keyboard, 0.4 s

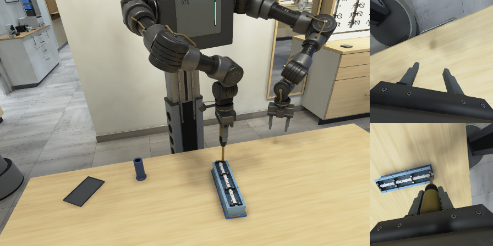R 123 557 823, -1 100 -1, -11 1 99, 34. L 408 628 977, 0 100 0, 92 0 -39, 60. Base. Camera 744, -3 51 86, 100 7 0

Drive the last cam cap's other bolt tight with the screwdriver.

R> a1 f1 x10
